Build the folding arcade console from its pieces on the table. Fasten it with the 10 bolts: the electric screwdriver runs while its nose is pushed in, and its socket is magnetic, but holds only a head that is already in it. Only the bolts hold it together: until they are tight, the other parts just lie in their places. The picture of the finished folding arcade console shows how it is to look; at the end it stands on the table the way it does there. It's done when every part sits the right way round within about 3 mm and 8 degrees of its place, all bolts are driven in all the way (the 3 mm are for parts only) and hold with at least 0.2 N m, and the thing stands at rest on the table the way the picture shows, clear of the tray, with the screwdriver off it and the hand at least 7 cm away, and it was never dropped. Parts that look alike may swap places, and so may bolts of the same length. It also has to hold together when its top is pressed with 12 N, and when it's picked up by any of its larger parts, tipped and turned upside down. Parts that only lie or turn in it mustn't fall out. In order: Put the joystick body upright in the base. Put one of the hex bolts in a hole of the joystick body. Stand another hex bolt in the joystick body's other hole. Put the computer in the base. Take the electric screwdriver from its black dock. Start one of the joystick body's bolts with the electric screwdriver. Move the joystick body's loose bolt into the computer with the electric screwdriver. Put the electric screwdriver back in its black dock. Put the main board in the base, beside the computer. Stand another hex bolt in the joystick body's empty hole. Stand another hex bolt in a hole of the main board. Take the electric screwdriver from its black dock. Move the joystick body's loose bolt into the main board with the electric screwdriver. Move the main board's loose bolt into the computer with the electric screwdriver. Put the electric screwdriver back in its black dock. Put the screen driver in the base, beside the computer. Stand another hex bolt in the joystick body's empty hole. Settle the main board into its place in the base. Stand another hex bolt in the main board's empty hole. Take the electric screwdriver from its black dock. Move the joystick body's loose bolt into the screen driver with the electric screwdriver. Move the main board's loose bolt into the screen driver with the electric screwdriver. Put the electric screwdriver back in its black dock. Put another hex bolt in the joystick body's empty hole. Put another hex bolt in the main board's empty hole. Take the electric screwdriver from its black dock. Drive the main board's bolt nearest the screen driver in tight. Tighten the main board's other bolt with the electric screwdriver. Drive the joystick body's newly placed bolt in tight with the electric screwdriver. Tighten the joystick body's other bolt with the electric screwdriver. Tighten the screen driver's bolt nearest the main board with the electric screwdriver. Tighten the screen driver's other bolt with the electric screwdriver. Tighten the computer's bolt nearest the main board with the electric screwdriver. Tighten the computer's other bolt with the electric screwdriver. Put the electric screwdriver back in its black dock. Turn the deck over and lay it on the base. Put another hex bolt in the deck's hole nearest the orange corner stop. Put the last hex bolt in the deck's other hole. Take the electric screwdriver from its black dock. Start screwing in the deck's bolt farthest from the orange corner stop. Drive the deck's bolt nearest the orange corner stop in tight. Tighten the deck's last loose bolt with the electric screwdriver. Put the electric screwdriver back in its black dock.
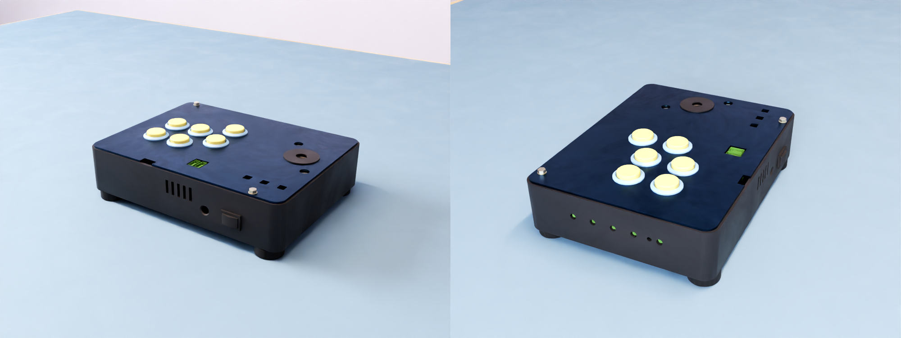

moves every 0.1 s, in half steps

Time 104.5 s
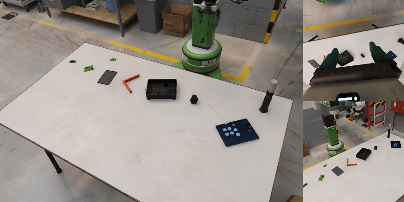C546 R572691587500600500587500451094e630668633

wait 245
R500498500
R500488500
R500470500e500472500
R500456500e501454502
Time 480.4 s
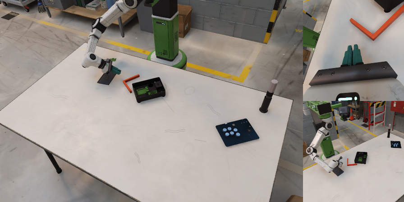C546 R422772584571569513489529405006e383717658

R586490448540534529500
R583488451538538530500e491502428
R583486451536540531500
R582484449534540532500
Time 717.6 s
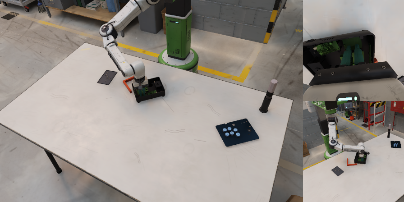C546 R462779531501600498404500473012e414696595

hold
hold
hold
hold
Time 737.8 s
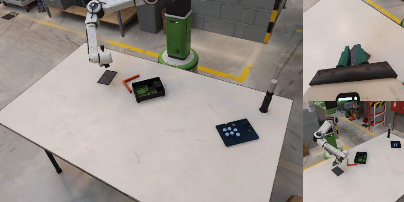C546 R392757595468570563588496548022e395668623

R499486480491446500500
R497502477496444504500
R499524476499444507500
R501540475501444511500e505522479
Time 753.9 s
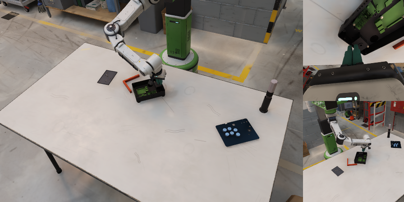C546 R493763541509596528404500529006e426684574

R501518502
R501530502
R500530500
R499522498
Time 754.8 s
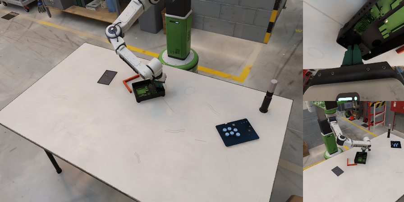C546 R493770541509596528404500529006e428688574

R501502502
R500502500
R500504500
hold
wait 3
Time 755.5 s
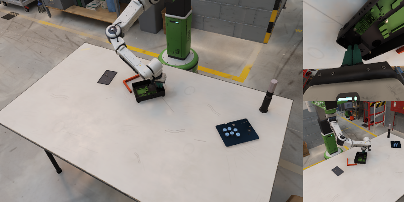C546 R493770541509595528404500529006e428688574

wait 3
R500502500
R500498500
R500496500
R501496502
hold
hold
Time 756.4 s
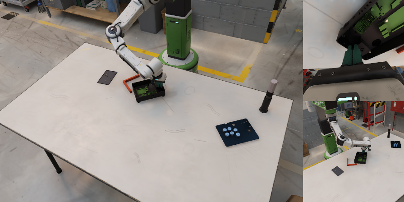C546 R493770541509596528404500529006e428687574

R500500500
R500502500
hold
R500502500
R500502500
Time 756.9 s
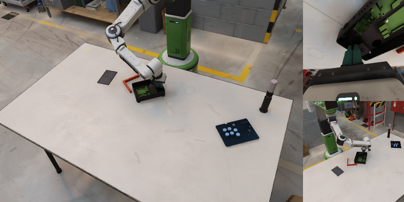C546 R493770541509596528404500529006e428688574

R500502500
R500504500
hold
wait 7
R500500500
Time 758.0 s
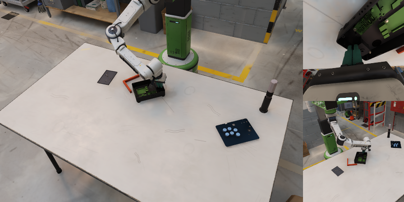C546 R493771541509595528404500529006e428688574

R501496502
R501494502e496504502
hold
R498500501
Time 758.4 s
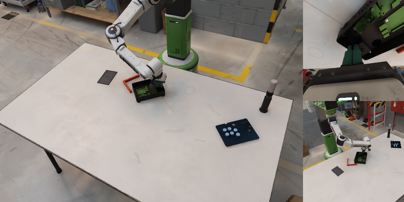C546 R493770541509596528404500529006e427688574

hold
R500502500
R500504500
hold
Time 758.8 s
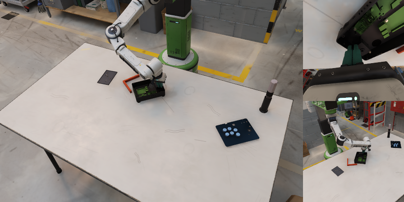C546 R493770541509596528404500529006e427689575

R500504500
hold
hold
R499504503
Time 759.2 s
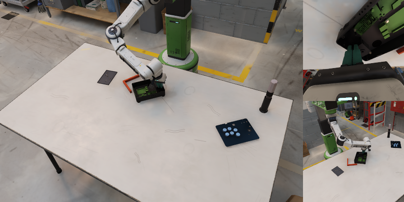C546 R493771541509596528404500529006e428689575

hold
hold
R500498500
hold
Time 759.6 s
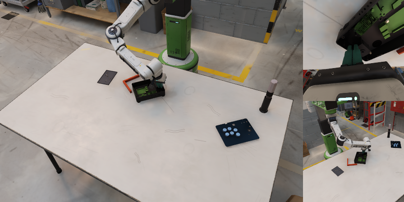C546 R493771541509596528404500529006e427689575

hold
hold
hold
R497500499500500500505
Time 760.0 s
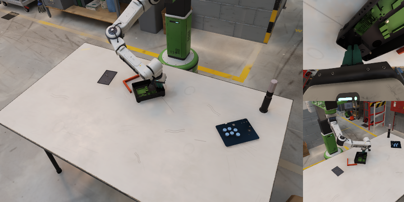C546 R493771541509596528404500529006e427689575

hold
hold
hold
hold
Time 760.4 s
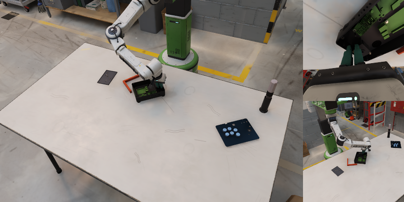C546 R493771541509596528404500529011e427689575

hold
hold
hold
hold
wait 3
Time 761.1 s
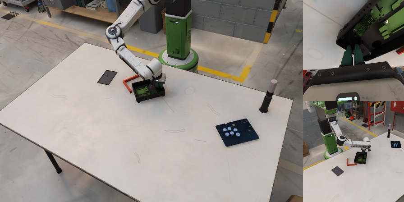C546 R493771541509596528404500529011e427689575

hold
hold
hold
hold
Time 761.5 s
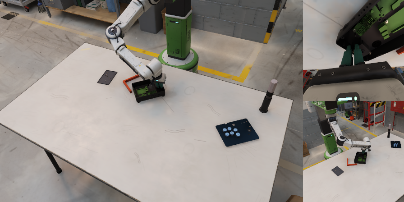C546 R493771541509596528404500529011e427689575

hold
hold
hold
hold
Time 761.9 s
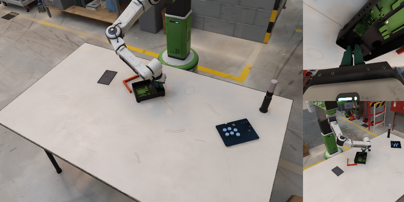C546 R493771541509596528404500529011e427689575

hold
hold
hold
hold
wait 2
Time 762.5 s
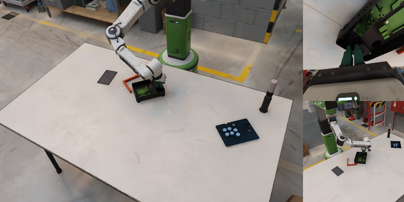C546 R493771541509596528404500529011e427689575

hold
hold
hold
hold
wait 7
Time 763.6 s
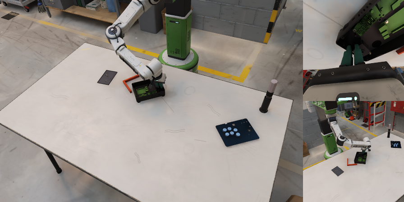C546 R493771541509596528404500529011e427689575

hold
hold
hold
hold
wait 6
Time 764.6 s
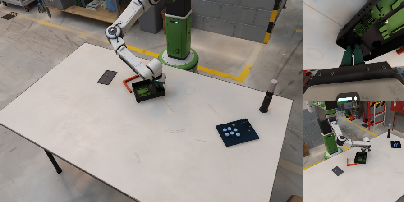C546 R493771541509596528404500529011e427689575

hold
hold
hold
R500496500
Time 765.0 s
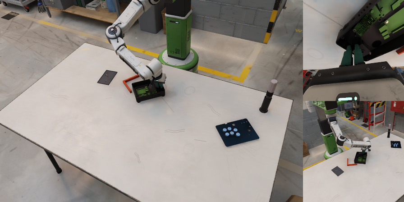C546 R493771541509596528404500529011e427689575

R502484499
R499472498499496498500
R488462490492484497500
R476462483487472497515
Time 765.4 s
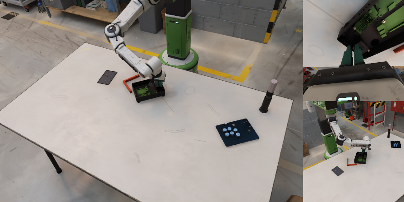C546 R492766540509596526403502524011e426686575

R470472477483464497500
R468486476480460497500
R463492472479454497500
R460494469479452499500
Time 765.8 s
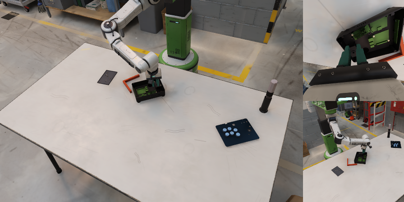C546 R485762535505599514400506494025e421680577

R464496469480456501500
R469500475483462502500
R477502480487468502500
R482506487490476503500
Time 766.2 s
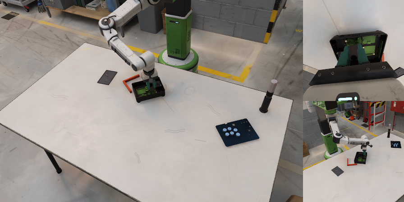C546 R478762529501600503406502465026e419677579

R489512492495486503500
R494514496496492502500
R499510498
hold
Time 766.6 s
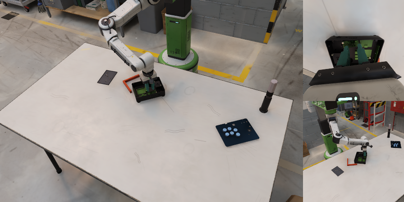C546 R476765528500600500409500458026e418677579

R500500500
hold
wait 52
R499504503500500500492
R496516506
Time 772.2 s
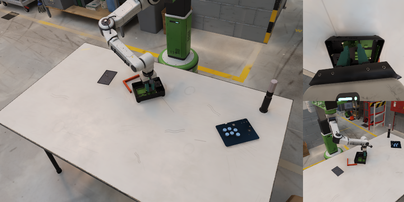C546 R476765528500600500409500458026e418677579

R496526509
R496526506
R499520503
R501512502
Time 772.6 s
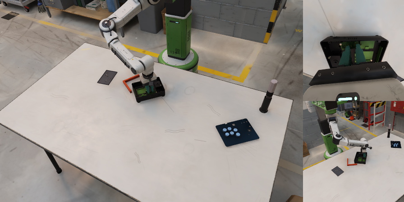C546 R476771529500600500409500458018e419680580

R501504502
hold
R498502501
hold
hold
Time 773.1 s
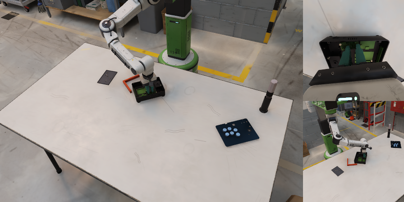C546 R475771529500600500409500458018e419681580

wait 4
R501500502500500500495
hold
hold
hold
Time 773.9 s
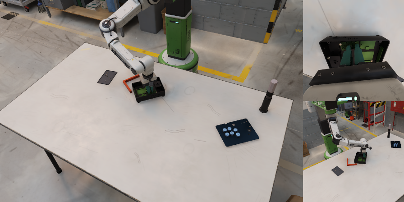C546 R476771530500600500409500458013e419681580

R500500500500500500496
hold
hold
hold
R500500500500500500497
